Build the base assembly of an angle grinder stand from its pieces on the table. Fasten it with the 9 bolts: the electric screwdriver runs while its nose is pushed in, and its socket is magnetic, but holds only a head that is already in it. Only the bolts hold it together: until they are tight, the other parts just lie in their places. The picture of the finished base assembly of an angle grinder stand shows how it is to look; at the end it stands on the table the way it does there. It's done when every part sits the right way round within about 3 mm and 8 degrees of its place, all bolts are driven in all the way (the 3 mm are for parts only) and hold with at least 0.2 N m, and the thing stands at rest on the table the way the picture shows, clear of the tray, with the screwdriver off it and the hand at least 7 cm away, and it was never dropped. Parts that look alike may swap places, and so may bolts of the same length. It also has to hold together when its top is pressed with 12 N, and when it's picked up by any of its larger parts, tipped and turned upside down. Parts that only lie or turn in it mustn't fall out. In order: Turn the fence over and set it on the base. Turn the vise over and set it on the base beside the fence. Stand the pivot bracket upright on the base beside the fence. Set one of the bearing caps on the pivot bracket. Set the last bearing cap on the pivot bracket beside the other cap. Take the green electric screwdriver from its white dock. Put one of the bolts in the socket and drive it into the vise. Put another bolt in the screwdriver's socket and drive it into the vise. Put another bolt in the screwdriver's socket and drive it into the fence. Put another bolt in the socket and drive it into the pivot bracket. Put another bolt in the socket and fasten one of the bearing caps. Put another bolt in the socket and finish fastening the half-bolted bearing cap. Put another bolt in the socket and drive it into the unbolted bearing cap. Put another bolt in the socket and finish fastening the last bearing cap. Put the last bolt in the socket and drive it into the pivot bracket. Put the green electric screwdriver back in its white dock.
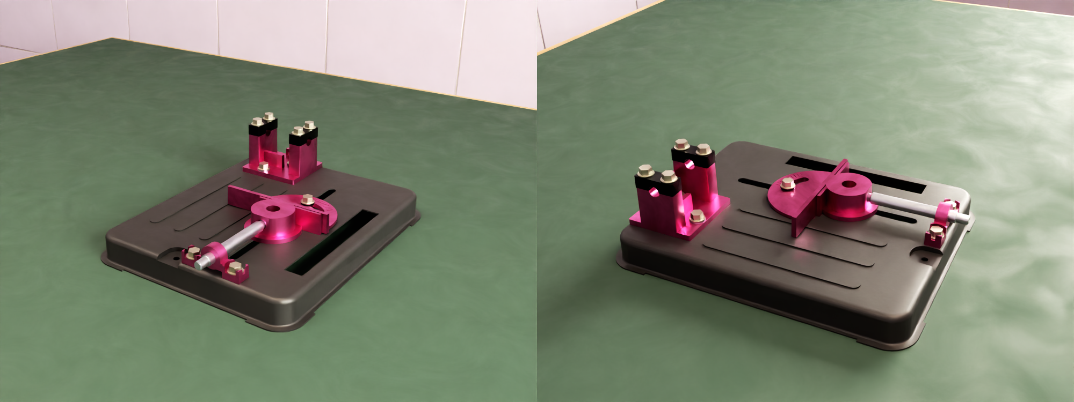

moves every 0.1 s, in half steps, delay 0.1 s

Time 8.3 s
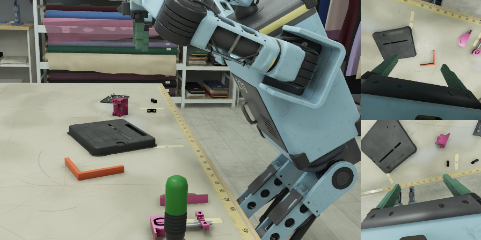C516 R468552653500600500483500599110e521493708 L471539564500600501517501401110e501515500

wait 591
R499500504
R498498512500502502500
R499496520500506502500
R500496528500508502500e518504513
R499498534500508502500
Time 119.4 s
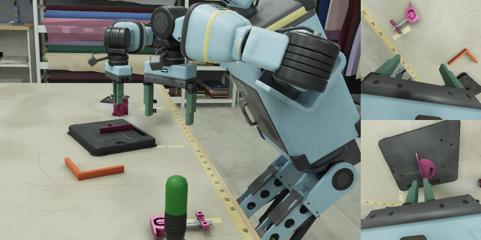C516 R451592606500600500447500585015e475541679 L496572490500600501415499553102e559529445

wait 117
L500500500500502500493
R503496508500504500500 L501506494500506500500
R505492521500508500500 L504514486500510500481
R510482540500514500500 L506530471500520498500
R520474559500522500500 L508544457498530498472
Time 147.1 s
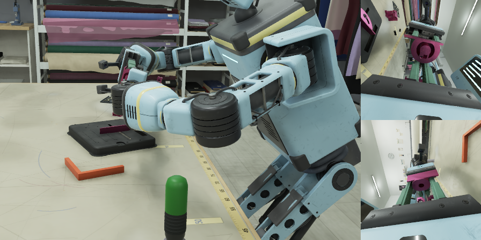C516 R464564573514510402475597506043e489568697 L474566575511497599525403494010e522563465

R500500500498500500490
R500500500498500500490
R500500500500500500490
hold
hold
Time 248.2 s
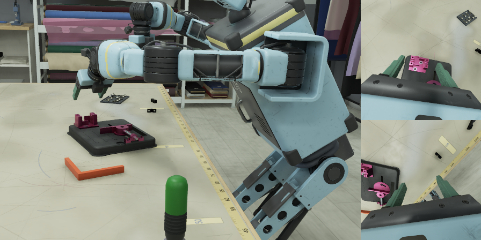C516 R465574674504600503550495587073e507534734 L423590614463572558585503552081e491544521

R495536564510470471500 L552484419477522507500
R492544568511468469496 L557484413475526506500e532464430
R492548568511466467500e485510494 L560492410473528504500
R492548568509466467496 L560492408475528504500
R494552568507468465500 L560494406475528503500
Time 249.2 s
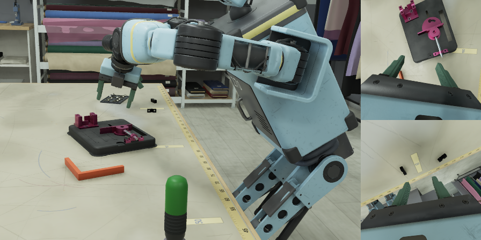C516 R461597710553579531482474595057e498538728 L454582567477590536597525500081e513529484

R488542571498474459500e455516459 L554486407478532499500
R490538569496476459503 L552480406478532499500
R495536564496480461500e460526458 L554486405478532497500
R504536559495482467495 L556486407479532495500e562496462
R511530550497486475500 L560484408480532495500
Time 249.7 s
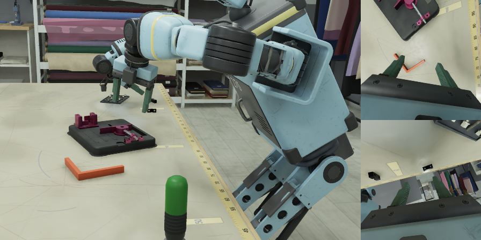C516 R458609728571556542455491589060e487543717 L469578541485596522592522467081e529529471

R517524539498492486500 L562476410480532495500
R519522523499496494500 L563486410481532493500
R514512512 L559488412481532491500
R507506505 L554490417483530491500e557508480
R502502500500500500500e500498500 L547490428487526492500
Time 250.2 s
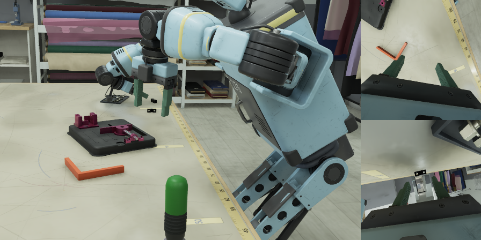C516 R462615737575547546448499585055e486548717 L486574517494600508578509439081e546531462

L534490448491520493500
L519494464493512495500
L509500483
hold
L500498500
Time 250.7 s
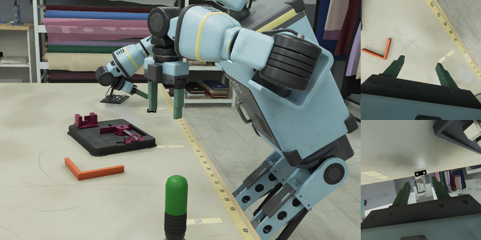C516 R462615737575547546448499585055e486548716 L494572505500600501568501427081e555532459

hold
hold
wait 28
R504502503
R509506507
R518512513498500502500
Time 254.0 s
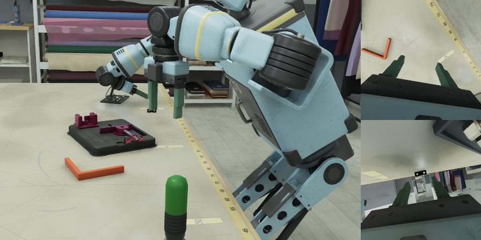C516 R463615738575547546448499585055e486548717 L494572505500600500568501427081e555532460

R529520520497500504500
R535522523497500504500
R535520521
R532516517
R521512511
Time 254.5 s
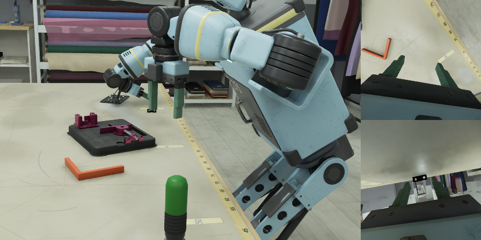C516 R470620743574549545448500585055e492548723 L494572505500600500568501427081e555532460

R511508506
R506504503
hold
hold
R500500500500500500460
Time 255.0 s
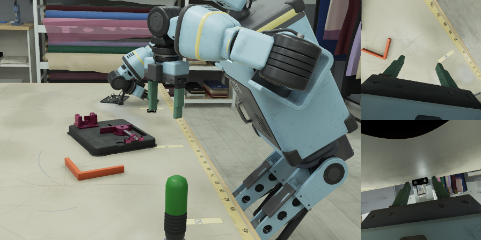C516 R474622744574550545448500585055e494549725 L494572505500600500568501427081e555532460

R498500500500500500460
R498500500500500500460
R500500500500500500460
hold
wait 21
R500496500
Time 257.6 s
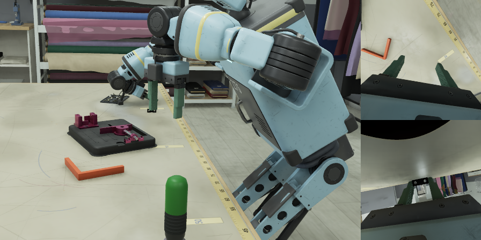C516 R473622744574550545448500585038e494549725 L494572505500600500568500427081e555532460

R498492498
R495482491498500502500
R491472480495500505500
R485472462492500513500
R478478440489500521500
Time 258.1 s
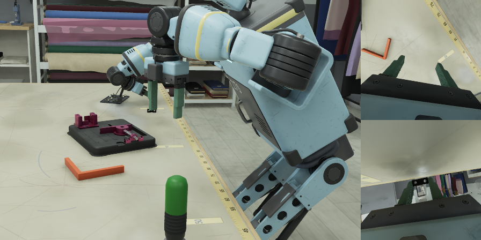C516 R472617741572553544448500585038e496547726 L494572505500600500568500427081e555532460

R469482419484500526500
R465482404482502530500
R462484398479502531500e500480500
R461486395479500531500
R461490395479500531500
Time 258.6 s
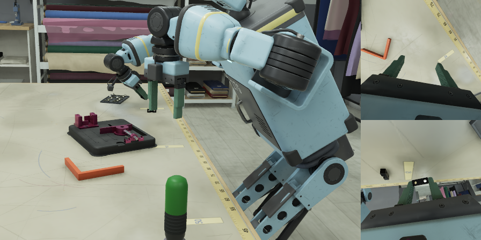C516 R463613717555576534448500585038e498542728 L494572505500600500568500427081e555532460

R460492399479500531500
R463490404479500531500e493486493
R465488406479500531500
R463486404479500533500
R464486402479500531500
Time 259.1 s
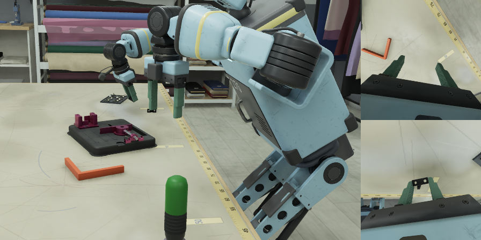C516 R453609690529594518447500585038e496538726 L494572505500600500568500427081e555531460

R462486402479500531500e486488486
R460488401479500531500 Le500508500
R458484399479500531500e481492479
R462482402479500531500
R458476399479500533500
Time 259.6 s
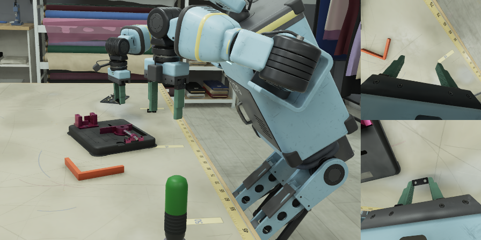C516 R442605663500600500447500585038e492537722 L494572505500600500568500427081e555532460

R460486401479500531500e476494472
R460484401479500533500
R461484403481500534500
R464488410482500530500
R467494418484500526500
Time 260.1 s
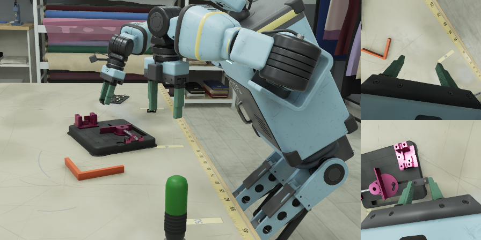C516 R432600636470594482448500585038e485535714 L494572505500600500568500427081e555532460

R475506438487500520500e480506471
R483518461492500513500 Le500500500
R492520485495500507500e493512493
R496516497
R499518504
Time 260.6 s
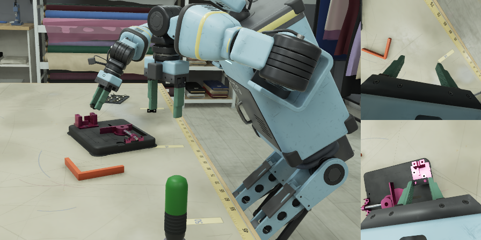C516 R427603624458587474448500585038e480536707 L494572505500600500568501427081e555532460

hold
hold
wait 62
R500502500
R498508498500498502500
R498512498
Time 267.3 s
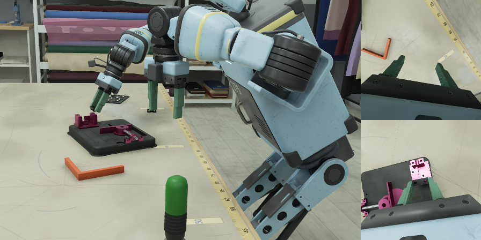C516 R427604624458587474448500585038e480538707 L494572505500600500568501427081e555532460

R498514500498500502500
R498512502
R500508502
R500504500
hold
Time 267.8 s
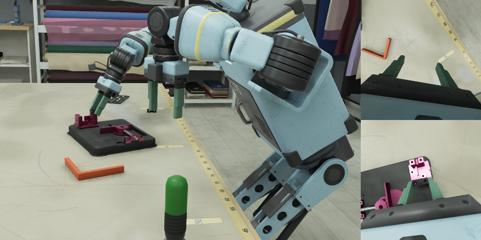C516 R426607624457586473447501585038e480540708 L494572505500600500568500427081e555532460

hold
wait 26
R500502500500498500514
R500502500500498500511
hold
hold
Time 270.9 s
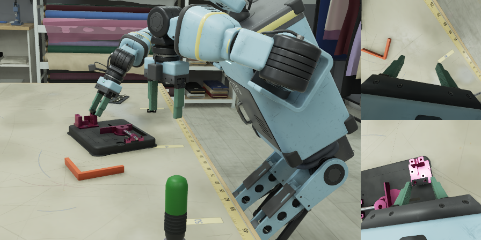C516 R426608624457586472447501584049e480540708 L494572505500600500568500427081e555532460

hold
R502492500
R508484503
R513470506
R517460509
R514450512
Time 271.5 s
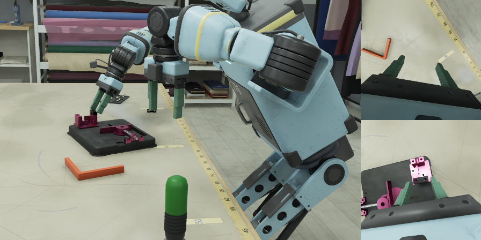C516 R428604625457586472446501584049e481539709 L494572505500600500568500427081e555532460

R510446512e514470514
R505454507 Le500500500
R502468500e504484501
R502490500
hold
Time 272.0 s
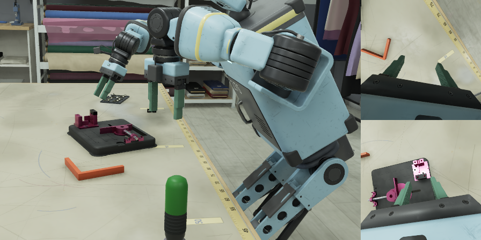C516 R431593627458586472447501584049e484534712 L494573505500600500568500427081e555532460

hold
hold
hold
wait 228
R502500500502500500500
R509502509506496499500
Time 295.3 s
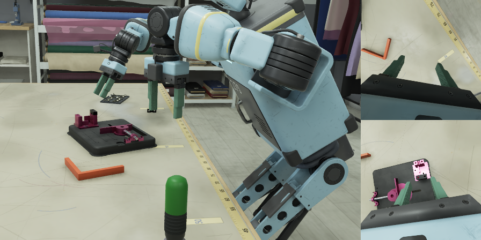C516 R430591627457586472447501584049e484533712 L494572505500600500568500427081e555532460

R517506521514492500504
R529510540524484499500 L500500500
R542514557533476497500
R551516568539472496500
R556516577541468494500
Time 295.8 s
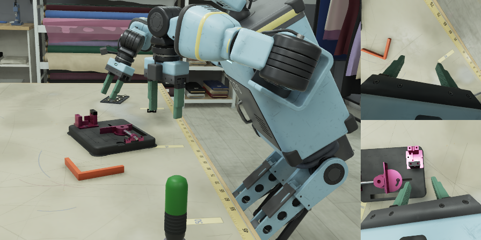C516 R438594637461591485435485574053e487532715 L494572505500600500568501427081e555532460

R555516581542466490500e527488526
R551516582542466488500 Le500504500
R551518578542466486500e523496520
R556520577543466482504
R556516575539466481500
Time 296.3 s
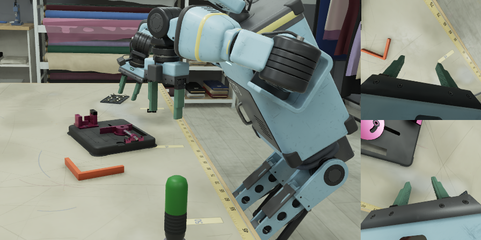C516 R453598659472595511413470540053e494531723 L494572505500600501568500427081e555533460

R558520577538466477500e521522525
R556516577538466475500 Le500498500
R554514574536466475500e523512520
R552516572534468475500
R547516569530474476500
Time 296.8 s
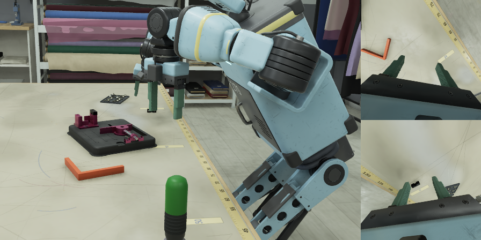C516 R468603679484592536401483500057e501535730 L494572505500600501568500427081e555533460

R536526560521480479503
R521532548514486486500
R508530529507494493500
R502522516502500498494
R499512508
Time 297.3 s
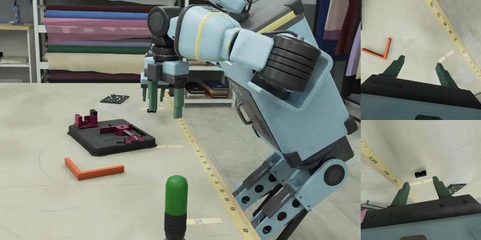C516 R474610692491588548401498485060e507539734 L494572505500600500568501427081e555532460

hold
hold
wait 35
R499506504502500498500
R499516510
R498530516502500498500
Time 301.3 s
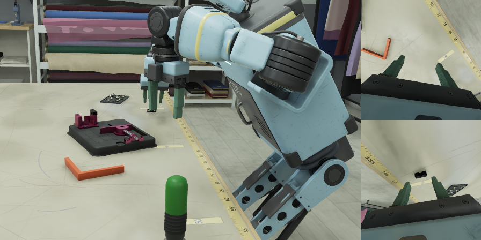C516 R474612693491587548401498485054e507540735 L494572505500600500568501427081e555532460

R497544524503502496500e503526505
R497544524 Le502498500
R497536522
R498526514e505514505
R501518508 Le500500498
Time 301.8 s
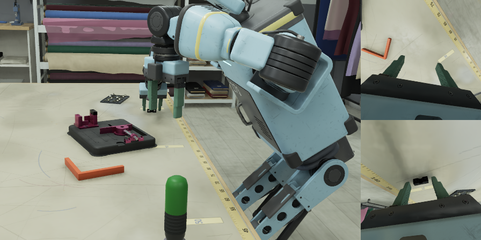C516 R473622699493587550401500486054e508544735 L494572505500600500568501427081e555532460

R500506502e502510500
Le502496498
Re502512502
R498504502500500500460 Le502492500
R502504500500500498460e502510502
